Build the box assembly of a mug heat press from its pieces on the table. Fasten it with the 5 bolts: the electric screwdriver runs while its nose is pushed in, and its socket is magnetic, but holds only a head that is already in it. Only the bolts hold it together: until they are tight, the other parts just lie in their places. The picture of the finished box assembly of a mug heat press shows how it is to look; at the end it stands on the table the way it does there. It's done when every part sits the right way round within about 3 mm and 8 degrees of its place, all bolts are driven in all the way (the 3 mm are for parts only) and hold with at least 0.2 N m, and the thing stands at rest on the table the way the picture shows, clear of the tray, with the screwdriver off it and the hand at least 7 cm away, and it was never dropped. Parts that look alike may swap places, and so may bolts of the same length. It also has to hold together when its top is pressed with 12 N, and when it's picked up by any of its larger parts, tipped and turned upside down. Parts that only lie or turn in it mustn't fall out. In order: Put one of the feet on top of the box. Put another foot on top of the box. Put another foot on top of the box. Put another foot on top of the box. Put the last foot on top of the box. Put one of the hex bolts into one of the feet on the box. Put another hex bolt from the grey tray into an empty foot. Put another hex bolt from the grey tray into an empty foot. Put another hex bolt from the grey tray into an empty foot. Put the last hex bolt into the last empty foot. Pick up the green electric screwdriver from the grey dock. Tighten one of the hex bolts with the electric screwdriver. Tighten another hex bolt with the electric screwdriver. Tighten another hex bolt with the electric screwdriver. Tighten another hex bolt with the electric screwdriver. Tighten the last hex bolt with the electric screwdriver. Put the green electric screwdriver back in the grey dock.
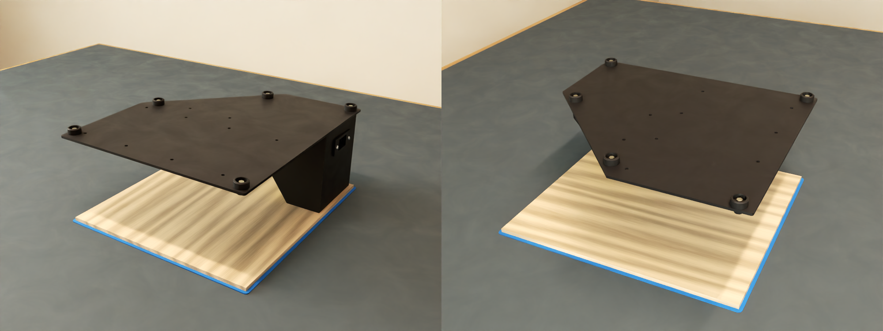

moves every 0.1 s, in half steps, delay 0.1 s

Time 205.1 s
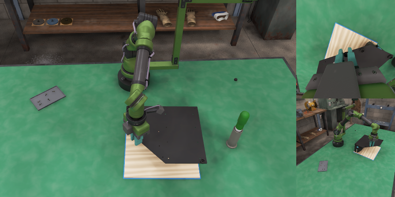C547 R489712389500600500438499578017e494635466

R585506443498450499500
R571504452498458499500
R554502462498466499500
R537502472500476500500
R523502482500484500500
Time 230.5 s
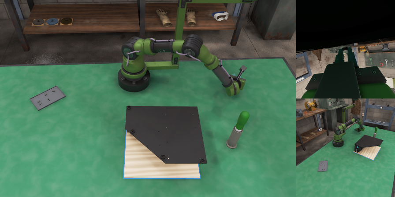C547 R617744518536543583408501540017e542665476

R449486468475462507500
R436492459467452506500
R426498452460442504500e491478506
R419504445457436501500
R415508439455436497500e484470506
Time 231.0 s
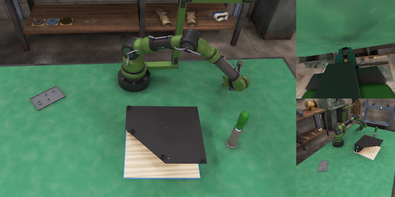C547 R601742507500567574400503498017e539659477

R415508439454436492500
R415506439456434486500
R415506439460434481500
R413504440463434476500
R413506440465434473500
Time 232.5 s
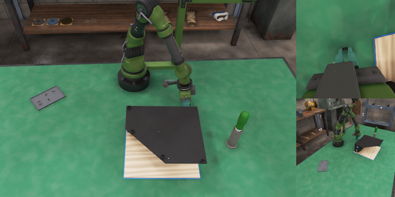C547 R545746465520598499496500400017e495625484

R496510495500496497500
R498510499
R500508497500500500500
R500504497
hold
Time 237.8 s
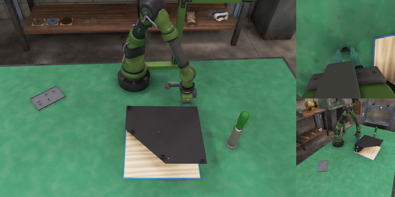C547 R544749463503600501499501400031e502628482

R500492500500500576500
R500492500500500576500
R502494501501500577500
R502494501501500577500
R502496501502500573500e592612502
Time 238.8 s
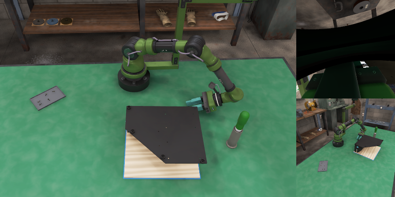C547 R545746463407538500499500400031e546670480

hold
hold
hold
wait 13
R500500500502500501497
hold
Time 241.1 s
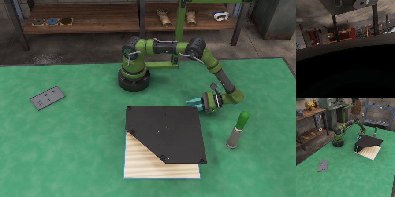C547 R545746463406534501499500400025e546672480

R500500500500500500497
hold
R500500500500500500497
hold
R500500500500500500497
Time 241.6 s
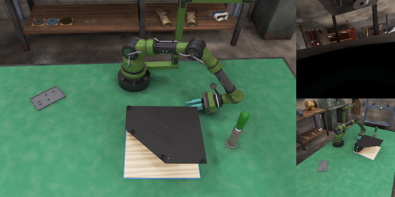C547 R545746463406535500499500400019e546671480

hold
R500500500500500500497
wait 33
R500496497500502500500
R500488497500504497500e489490485
R499474494498512489500
R499460487497522480500
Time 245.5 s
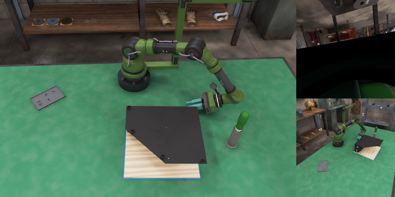C547 R545745463407535502498500400017e545670479

R498446479495534469500
R496438475492544460500
R499438474487550453500
R504440474481554452500
R507444470474556454500
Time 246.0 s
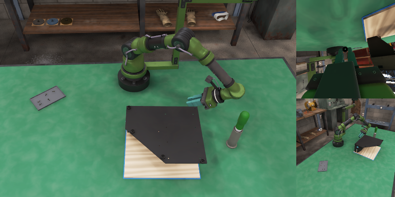C547 R545730458427563527465499406017e528651470

R507448470470556456500
R507450470468556459500
R509452470462556463500
R508462469457556467500
R506474467454556472500
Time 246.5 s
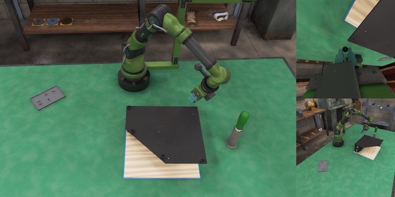C547 R547716450476593529422499438017e505631477

R506486467452556478500
R506494467451554482500
R505500472457548489500
R505502476463540493500
R504504483472530495500
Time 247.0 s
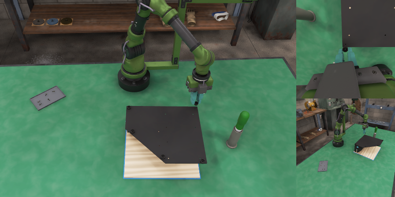C547 R548713441500600491401499484017e495622493

R503502490482518497500
R500500493491508499500
hold
hold
hold
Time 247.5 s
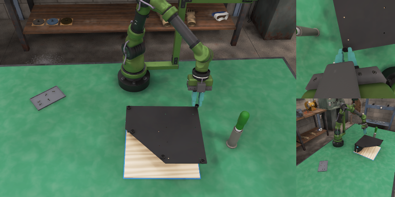C547 R549713438501597476400501500017e495621496

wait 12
R500502500
R498508503499502502500
R495514504
R495520507
R497526508
R499522504
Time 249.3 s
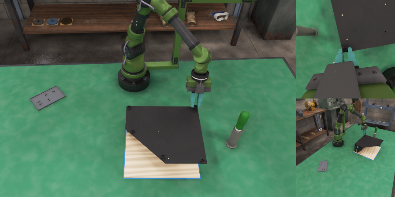C547 R548716439500597475400500501017e495622495

R500514500
R500506500
hold
hold
hold
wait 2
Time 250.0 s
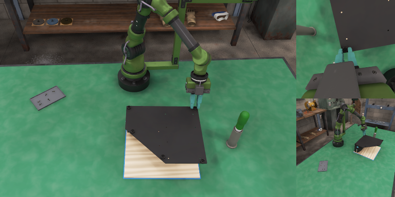C547 R548719440500597475400500501017e496622495

hold
hold
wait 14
R500506500502500501511
hold
hold
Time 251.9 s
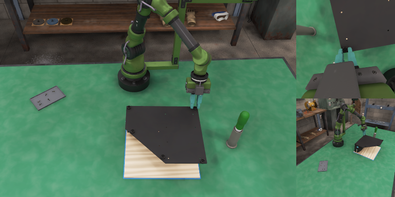C547 R548719440500597475400500501017e496622495

hold
hold
hold
hold
hold
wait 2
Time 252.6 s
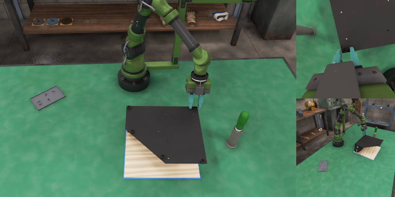C547 R548719440499597475400499501028e496622494

hold
hold
hold
hold
hold
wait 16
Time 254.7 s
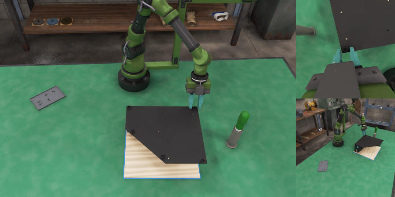C547 R548719440499597475400499501028e496622494

hold
hold
hold
hold
hold
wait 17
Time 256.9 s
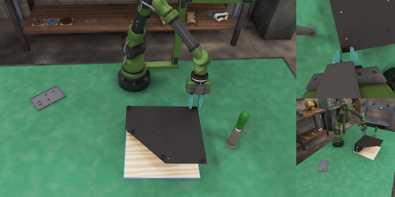C547 R548719440499597475400499501028e496622494

hold
hold
hold
hold
hold
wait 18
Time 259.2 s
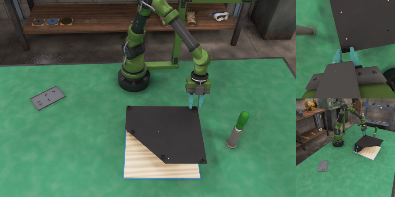C547 R548719440499597475400499501028e496622494

hold
hold
hold
hold
hold
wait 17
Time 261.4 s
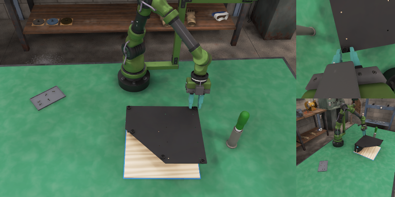C547 R548719440499597475400499501028e496622494

hold
hold
hold
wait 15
R500504500500500497497
R502498501
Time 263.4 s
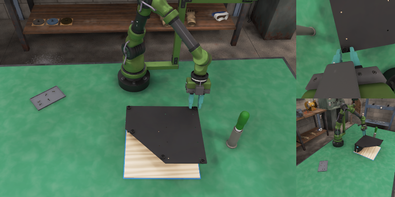C547 R548719440499597475400499501028e496622494

R500488500
R491476499500506500500
R475468497500516500500
R455470495500532500500
R436474493500546500500
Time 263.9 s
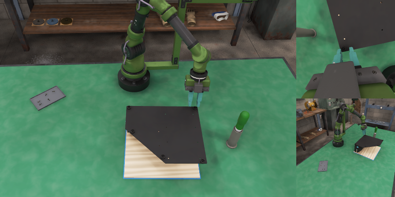C547 R545714440499597475400500506025e493621497

R414484490500560500500
R397494485500570500503
R395498479502576501500
R398498474502578501500
R397498468500576500497
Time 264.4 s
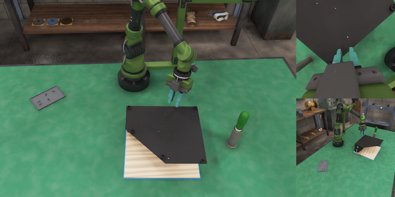C547 R522711436486597480420500560028e487619502

R394498466500576500500
R393496468499574502500
R393494475500572503500
R394496483500572500500
R398500491500570500500
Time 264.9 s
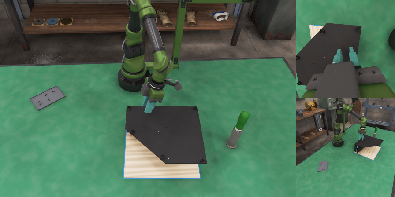C547 R493709428476597495479500598025e485620497

R400504499500568497500
R397510507497568493503
R395518513496568492500
R397522520494568491500
R400524527493568490500
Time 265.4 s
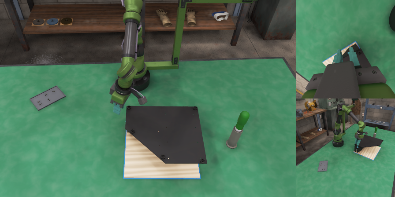C547 R465712428483598508544500590025e482621493

R402528533490568490497
R404530537487570491500
R407530537486572492500
R408528535485572494500
R407528534483572496500
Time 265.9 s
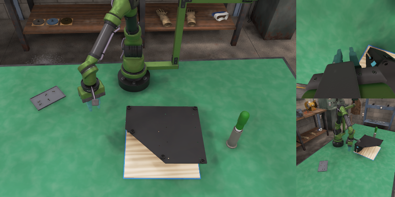C547 R438719437498600505590500543025e476621490

R404530534484574498500
R400532534484574501500
R398530533483566503503
R398528533484558506500
R400530534483546507500
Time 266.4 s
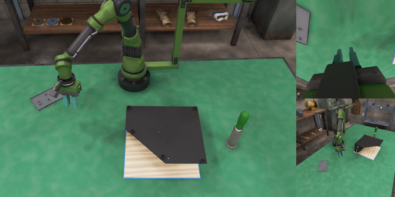C547 R411728446498599490597500477025e468625483

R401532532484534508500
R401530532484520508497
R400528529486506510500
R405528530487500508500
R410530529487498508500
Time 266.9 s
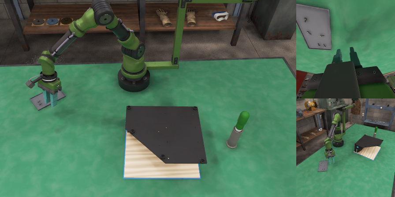C547 R384736455488597478587500450025e451632478

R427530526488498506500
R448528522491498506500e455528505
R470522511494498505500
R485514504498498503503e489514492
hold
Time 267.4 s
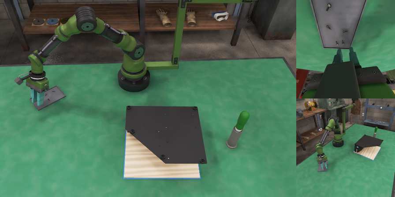C547 R366744462483594469587499450025e436640480

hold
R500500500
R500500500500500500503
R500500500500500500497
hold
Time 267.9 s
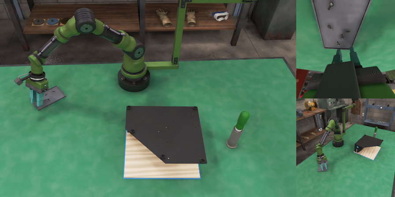C547 R366744462483593469587500451028e436641479

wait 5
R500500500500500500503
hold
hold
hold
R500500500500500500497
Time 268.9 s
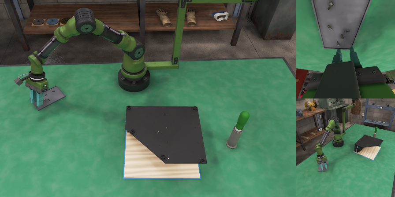C547 R366744462483593469587500451028e436641479

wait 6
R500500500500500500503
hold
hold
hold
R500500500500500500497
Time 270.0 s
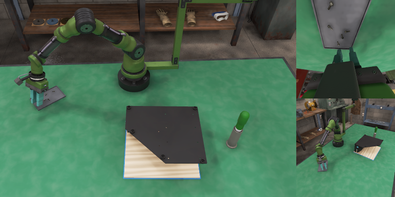C547 R366744462483593469587500451026e436641479

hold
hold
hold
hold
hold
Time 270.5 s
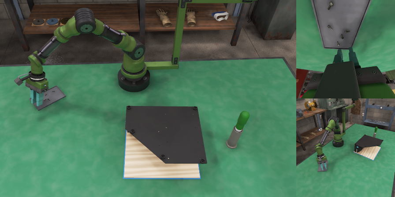C547 R366744462483593469587500451023e436641479

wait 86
R499494502
R496492502501500498500
R493492507504498498500
R491498513
R490502515504498498500
R491504513505498496500e492514487
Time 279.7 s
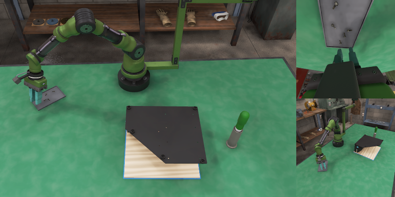C547 R364743464484594470587500451023e435641479

R495508511504498498500
R497508505e497510488
R498504503
R500500500
hold
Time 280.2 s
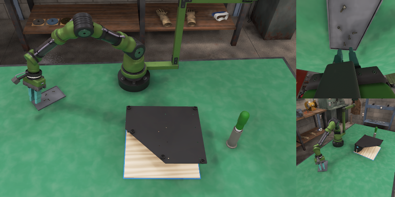C547 R363744466486595472588500453023e434644476

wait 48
R500500500500500500489
hold
hold
hold
hold
R500502500
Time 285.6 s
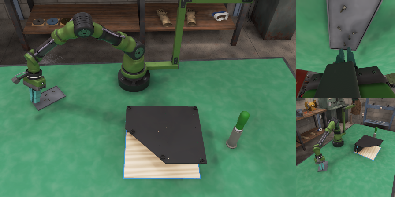C547 R363744466485595472588500453012e434644476

R500506500500502500500
R500510500500504500500
R500512500500504500500
R498514499
R497514500500502500500
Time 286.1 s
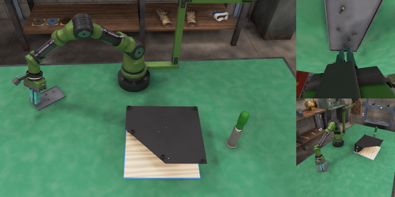C547 R363746466485595473587500451012e433645476

R500510500
R500506500
R500504500
hold
hold
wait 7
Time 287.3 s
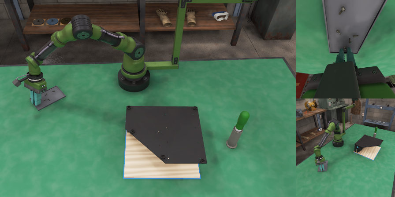C547 R363748466485595473587500450012e432646475

hold
hold
hold
hold
hold
R500502500500500500488
hold
R500504500
hold
hold
R501504498
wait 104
R500498500
R502488501
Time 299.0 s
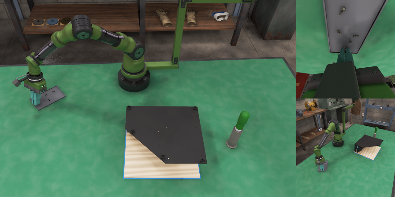C547 R363748466485595473587500450006e432646475

R508472499499496502500
R520462492493488503500
R544460490487478505500
R569460490480466508500e538452537
R590462484473456507500e541456532
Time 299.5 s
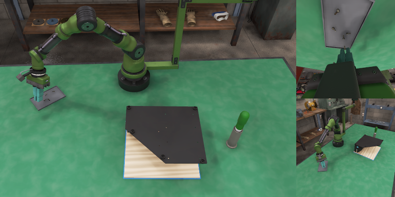C547 R370740465485592464592500461006e437639480

R606466475467448506500e539464528
R612466474464444506500e529472528
R613462476462442502500e519482521
R614460478462442495500e509492509
R616462479461442492500e499500502
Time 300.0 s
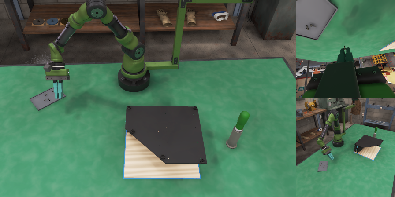C547 R399730459506575435600500509006e447630488

R618460476462440488500e493504495
R619458475463438483500e491508491
R622462474465438477500e486512485
R622464477467438474500e484516481
R618464479469438471500e484518474
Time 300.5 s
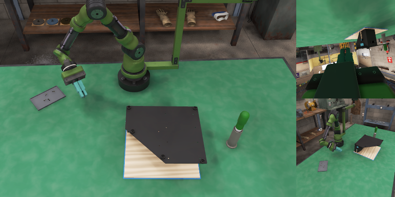C547 R431719453554547430579499561006e447630487

R614466478472438467500
R611468476476438465500
R608468476481440464500
R603472480487444463500
R598476484490448466500
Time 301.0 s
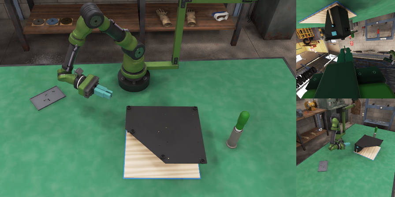C547 R461710447594511467533499594006e443635480

R578486487493456473500
R559494490495468479500
R535502493499482487500
R515510496499492494500
hold
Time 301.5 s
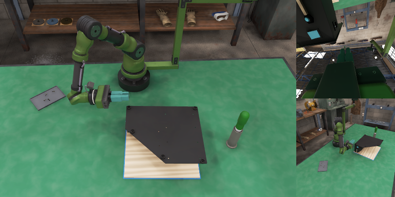C547 R478708444599490497503500600006e441642470

R500504500500500500500
hold
hold
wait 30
R500500490
R501498478
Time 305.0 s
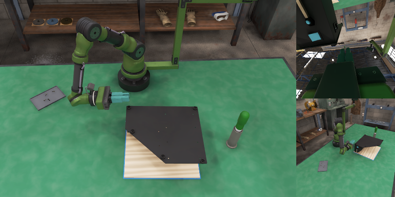C547 R478709444599490497503500600006e440644469

R501500471
R502502470
R502506477
R501510488
R501512496
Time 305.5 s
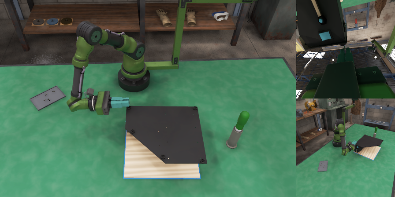C547 R478710437599490498502500600006e441646466

R500510497
R500506500
R500504500
hold
R502502501
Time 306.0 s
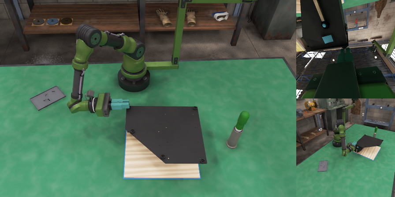C547 R478712437599490497503500600006e440647465

hold
hold
R499502502
R496502502
hold
R497502498
